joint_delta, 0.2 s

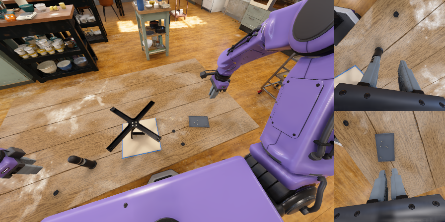R joints 154 6 -19 109 19 -52 91, 461 -380 282, 1 0 -100, 98 -17 0, 13. L joints 141 120 53 125 -47 -143 21, 323 477 261, 1 -1 -100, 72 69 0, 40. Torso joints 807. Base. Camera 119 -19 751, 54 -15 -83, -27 -96 0

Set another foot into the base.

R500499500500500501500500 L439569596489516449311504 B500500500
